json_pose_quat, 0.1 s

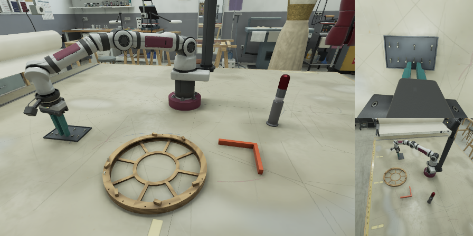R 390 -405 26, -11 -6 -99, 4 100 -7, 13. Camera 882 136 418, -85 -17 -49, -19 98 -1
{"arm": {"position": [0.390, -0.405, 0.026], "rotation": [0.052, -0.021, -0.998, 0.033], "gripper": 0.013}}

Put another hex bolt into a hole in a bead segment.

{"arm": {"position": [0.390, -0.405, 0.018], "rotation": [0.052, -0.026, -0.998, 0.032]}}
